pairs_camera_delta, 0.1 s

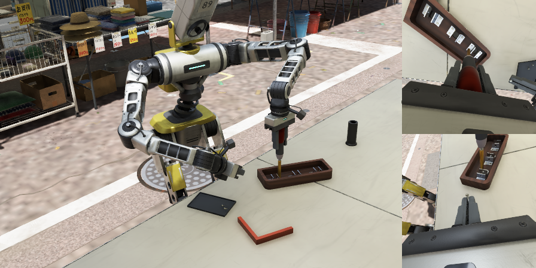R 141 136 1629, 63 24 74, 69 26 -67, 2. L 289 36 1656, 7 90 42, -78 32 -54, 34. Base. Camera 930, -6 -90 -43

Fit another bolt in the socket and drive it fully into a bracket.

R: position x=+8 y=-5 z=+3 rotation rx=+3.5 ry=+1.6 rz=-1.6 grip=+2 | L: position x=+1 y=+5 z=+3 rotation rx=+0.1 ry=-0.2 rz=+0.3 grip=-10 | base forward=+0 left=+0 turn_left=+0.0
